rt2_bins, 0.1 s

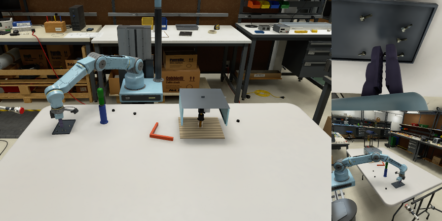R 646 -375 32, 0 0 -100, 95 31 0, 6. Base. Camera 1882 163 811, -87 4 -49, 4 100 1

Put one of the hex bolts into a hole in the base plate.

0 129 134 137 130 129 126 255 128 128 128
